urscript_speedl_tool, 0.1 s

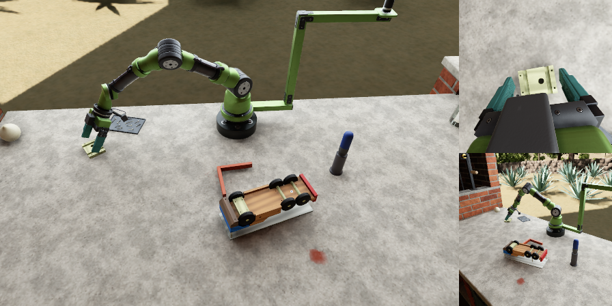R -529 884 921, -45 82 -35, -61 1 79, 94. Camera 1685, 0 71 70, 100 -1 0

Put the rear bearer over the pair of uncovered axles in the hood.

speedl(in_tool([-0.030, 0.000, 0.042, 0.00, 0.00, 0.00]), a=5)
rq_move(1)
